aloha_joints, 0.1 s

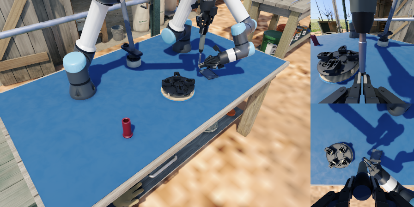R joints 49 28 58 86 91 49, 415 182 328, 2 -1 -100, 0 100 -1, 35. L joints -10 24 110 72 53 17, 430 199 104, -60 -71 -37, -77 64 0, 3. Camera 1108 -781 788, -57 50 -65, 66 75 0
[-0.167, 0.411, 1.925, 1.248, 0.925, 0.304, 0.04, 0.853, 0.481, 1.017, 1.498, 1.595, 0.854, 0.41]

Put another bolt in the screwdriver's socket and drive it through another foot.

[-0.168, 0.411, 1.923, 1.243, 0.924, 0.302, 0.03, 0.852, 0.483, 1.020, 1.498, 1.592, 0.853, 0.30]
